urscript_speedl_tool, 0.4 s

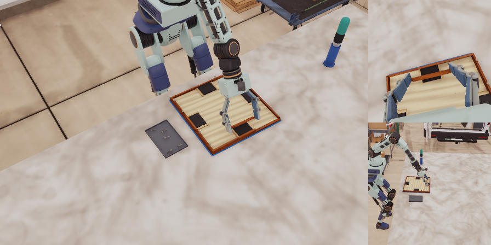R 201 1049 847, 25 86 -44, -86 -1 -50, 112. Base. Camera 1099, -1 78 63, 100 1 0

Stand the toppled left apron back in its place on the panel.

speedl(in_tool([0.008, 0.001, -0.004, -0.01, 0.70, 0.00]), a=5)
rq_move(63)
set_base([0.000, 0.000, 0.000])
